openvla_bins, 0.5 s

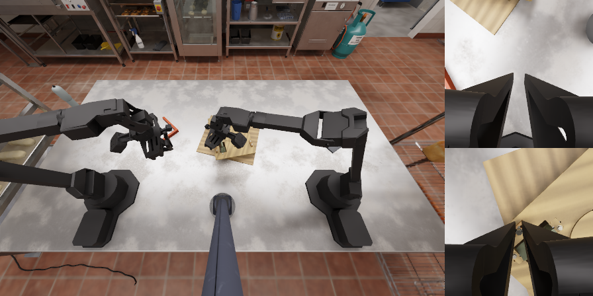R -33 -21 673, -17 43 89, 48 -75 45, 6. L -185 -2 520, 23 40 89, 33 82 -46, 11. Head 0 60. Camera 1412, 0 -50 -87

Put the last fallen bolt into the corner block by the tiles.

128 129 129 128 128 128 0 128 129 128 127 127 126 41 128 128
